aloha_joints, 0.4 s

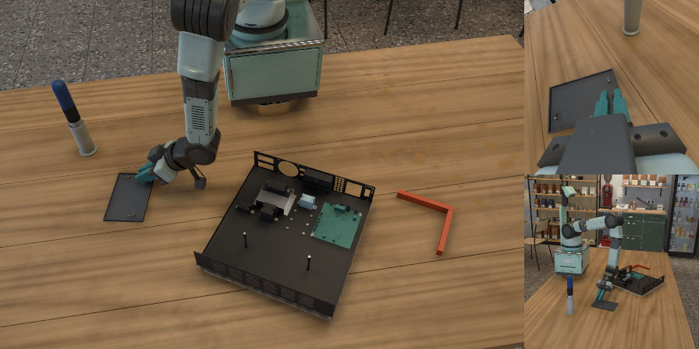R joints 21 67 -8 116 83 -44 5, 274 -366 23, -26 -73 -63, -94 33 0, 11. Camera 1050 -164 892, -64 8 -76, 15 99 -2
[0.361, 1.172, -0.132, 2.021, 1.442, -0.772, 0.081, 0.12]

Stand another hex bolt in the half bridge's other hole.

[0.361, 1.177, -0.133, 2.015, 1.443, -0.771, 0.080, 0.12]
